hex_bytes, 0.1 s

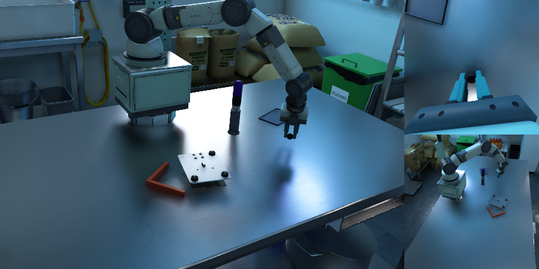R 373 707 1396, 6 97 25, 97 0 -23, 22. Camera 749, 3 46 89, 100 -6 0

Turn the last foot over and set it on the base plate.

7E97B07EB8018EA7F3D3D
